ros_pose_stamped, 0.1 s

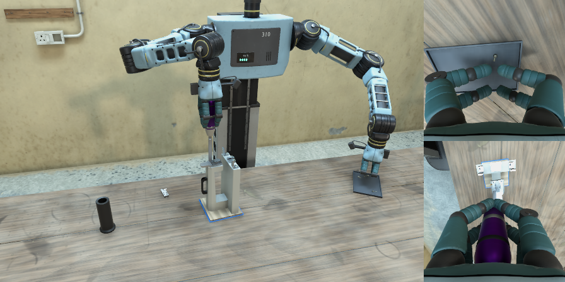R 472 -256 317, 0 2 -100, 100 0 0, 0, tips 20 -6 129, 19 5 131, -19 9 129, -19 -10 130. L 444 363 21, -2 -2 -100, -79 62 0, 6, tips 19 11 109, 19 -11 109, -19 -11 109, -19 11 109. Base. Camera 1327 -441 709, -87 19 -46, 22 98 0
right_pose: {position: {x: 0.4718, y: -0.2562, z: 0.3172}, orientation: {x: -0.706, y: -0.708, z: -0.007, w: 0.006}}
right_gripper: {position: 0.0000}
right_thumb: {thumb_x: 0.0198, thumb_y: -0.0062, thumb_z: 0.1293}
right_index: {index_x: 0.0186, index_y: 0.0050, index_z: 0.1306}
right_middle: {middle_x: -0.0186, middle_y: 0.0092, middle_z: 0.1289}
right_ring: {ring_x: -0.0186, ring_y: -0.0105, ring_z: 0.1299}
left_pose: {position: {x: 0.4443, y: 0.3632, z: 0.0206}, orientation: {x: 0.438, y: -0.899, z: 0.007, w: 0.013}}
left_gripper: {position: 0.0061}
left_thumb: {thumb_x: 0.0186, thumb_y: 0.0113, thumb_z: 0.1090}
left_index: {index_x: 0.0186, index_y: -0.0110, index_z: 0.1090}
left_middle: {middle_x: -0.0186, middle_y: -0.0113, middle_z: 0.1093}
left_ring: {ring_x: -0.0186, ring_y: 0.0110, ring_z: 0.1093}
base: {forward: 0.0000, left: 0.0000, turn_left: 0.000}

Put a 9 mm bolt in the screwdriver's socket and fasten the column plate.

right_pose: {position: {x: 0.4718, y: -0.2565, z: 0.3138}, orientation: {x: -0.706, y: -0.708, z: -0.007, w: 0.007}}
right_thumb: {thumb_x: 0.0188, thumb_y: 0.0014, thumb_z: 0.1259}
right_index: {index_x: 0.0186, index_y: -0.0102, index_z: 0.1226}
right_middle: {middle_x: -0.0186, middle_y: -0.0024, middle_z: 0.1245}
right_ring: {ring_x: -0.0186, ring_y: 0.0030, ring_z: 0.1242}
left_pose: {position: {x: 0.4445, y: 0.3629, z: 0.0207}, orientation: {x: 0.438, y: -0.899, z: 0.006, w: 0.013}}
left_gripper: {position: 0.0062}
left_thumb: {thumb_x: 0.0186, thumb_y: 0.0114, thumb_z: 0.1090}
left_middle: {middle_x: -0.0186, middle_y: -0.0114, middle_z: 0.1092}
left_ring: {ring_x: -0.0186, ring_y: 0.0111, ring_z: 0.1092}
